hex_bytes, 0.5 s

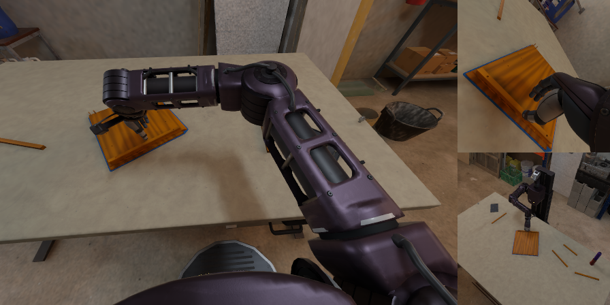R -266 342 335, 4 100 4, -71 0 71, 27, tips 12 19 104, 17 59 105, 3 59 105, -11 60 102, -24 61 92. Base. Head -4 53. Camera 405, 0 79 61, 100 0 0

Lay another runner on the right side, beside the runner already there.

7E88036D5800800800A8D800800800800800800800800800800800800800800800800800800800800
